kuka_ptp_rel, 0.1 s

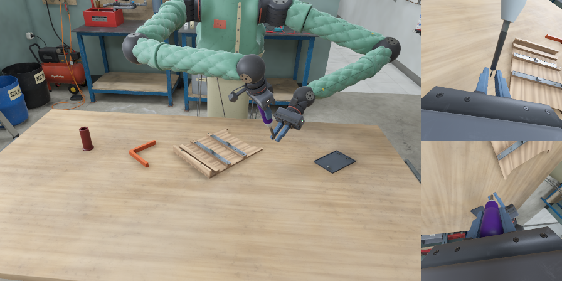R joints 83 13 -83 78 -70 86 -56, 787 173 260, -37 31 -88, -83 -53 16, 33. L joints 59 67 -83 122 37 -28 -143, 719 230 119, 62 -52 -59, -64 -77 1, 14. Torso joints 702. Base. Camera 1798 81 760, -85 -9 -53, -10 99 0

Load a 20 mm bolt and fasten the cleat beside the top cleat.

R: GRIP(0.0)
L: PTP_REL {A1 0.09, A2 0.38, A3 -0.02, A4 0.34, A5 0.14, A6 0.02, A7 -0.05}
